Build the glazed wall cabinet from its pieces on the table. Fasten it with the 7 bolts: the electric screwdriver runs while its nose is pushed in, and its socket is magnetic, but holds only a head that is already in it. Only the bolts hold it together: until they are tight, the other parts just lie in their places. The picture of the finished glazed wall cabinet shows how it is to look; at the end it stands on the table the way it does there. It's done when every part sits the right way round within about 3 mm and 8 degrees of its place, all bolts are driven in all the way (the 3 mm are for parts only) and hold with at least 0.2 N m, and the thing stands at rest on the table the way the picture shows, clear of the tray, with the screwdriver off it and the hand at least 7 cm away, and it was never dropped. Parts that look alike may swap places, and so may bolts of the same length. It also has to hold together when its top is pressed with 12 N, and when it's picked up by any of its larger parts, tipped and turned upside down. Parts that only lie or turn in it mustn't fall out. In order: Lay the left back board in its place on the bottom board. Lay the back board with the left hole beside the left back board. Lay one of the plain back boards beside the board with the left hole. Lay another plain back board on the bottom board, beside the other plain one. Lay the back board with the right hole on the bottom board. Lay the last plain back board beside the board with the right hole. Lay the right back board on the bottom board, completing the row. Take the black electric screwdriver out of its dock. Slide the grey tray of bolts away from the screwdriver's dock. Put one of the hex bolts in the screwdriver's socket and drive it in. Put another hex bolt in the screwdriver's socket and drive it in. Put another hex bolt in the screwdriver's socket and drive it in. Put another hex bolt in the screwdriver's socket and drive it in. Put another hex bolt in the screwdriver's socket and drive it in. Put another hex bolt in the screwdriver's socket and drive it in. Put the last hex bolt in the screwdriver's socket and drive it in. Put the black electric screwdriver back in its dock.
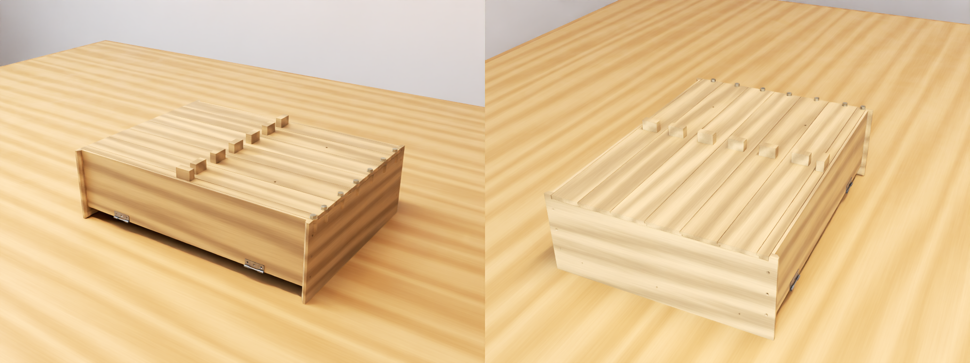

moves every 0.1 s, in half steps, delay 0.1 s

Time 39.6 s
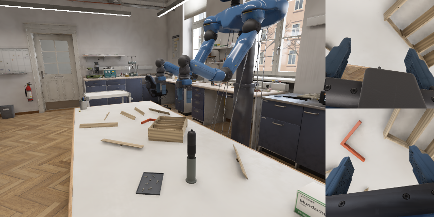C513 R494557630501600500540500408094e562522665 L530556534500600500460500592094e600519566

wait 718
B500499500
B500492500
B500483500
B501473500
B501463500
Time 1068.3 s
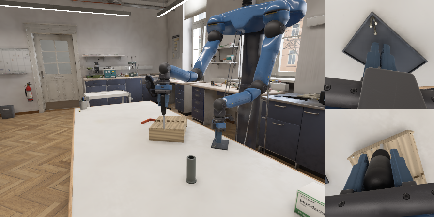C513 R498565542493598483409501541036e559521606 L581618523500600500487500599006e651540554

hold
hold
hold
hold
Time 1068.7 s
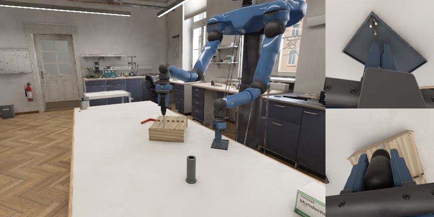C513 R498565542493598482409501541036e559521606 L581618523500600500487500599006e651540554

hold
hold
hold
hold
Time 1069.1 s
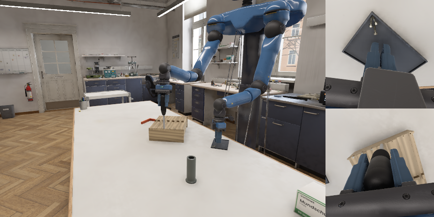C513 R498565542493598483409501541036e559521606 L581618523500600500487500599006e651540554

hold
hold
hold
hold
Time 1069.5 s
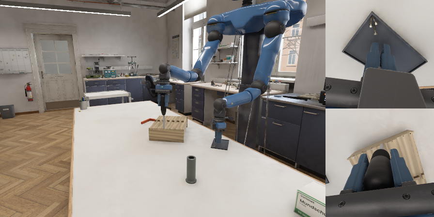C513 R498565542493598483409501541036e559521606 L581618523500600500487500599006e651540554

hold
hold
hold
hold
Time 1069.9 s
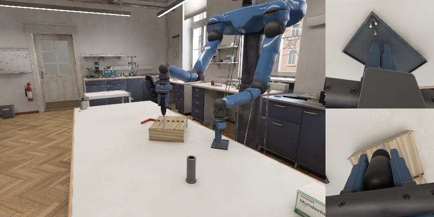C513 R498565542493598483409501541036e559521606 L581618523500600500487500599006e651540554

hold
hold
hold
hold
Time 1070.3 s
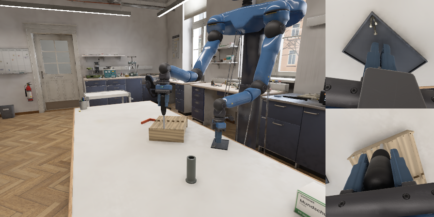C513 R498565542493598482409501541036e559521606 L581618523500600500487500599006e651540554

hold
hold
hold
L496502500500498500504
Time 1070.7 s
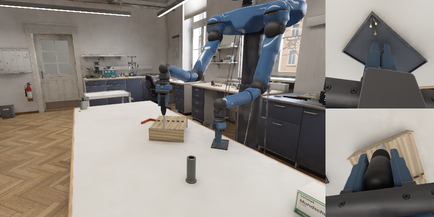C513 R498565542493598483409501541036e559521606 L581618523500600500487500599006e651540554

L492508495500480498500
L487514489502460498505
L487516487500460500500
L489516489500470500500
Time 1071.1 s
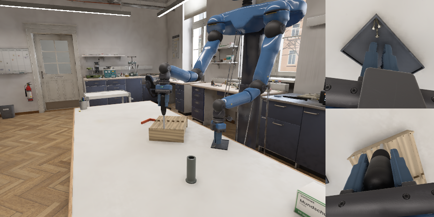C513 R498565542493598482409501541036e559521606 L579620521500600500468500595011e648539553

L495518493500484500500
L496516496
L498512498
L496504498500500500488
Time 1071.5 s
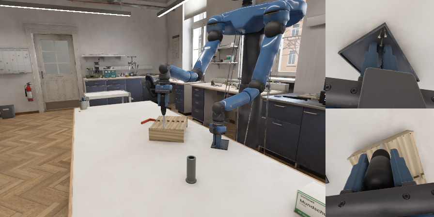C513 R498565542493598483409501541036e559521606 L579624520500600500459500591011e646538552

hold
hold
hold
L498504500
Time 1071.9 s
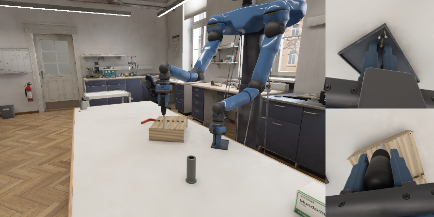C513 R498565542493598482409501541036e559521606 L578624520500600500458500591006e646538552

hold
L500502500
L502494502
L506484503
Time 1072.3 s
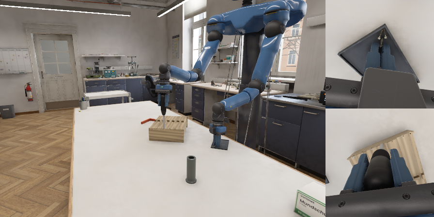C513 R498565542493598482409501541036e559521606 L579623520500600500458500591006e647539552

L517486510
L531496515
L533504515
L525508512
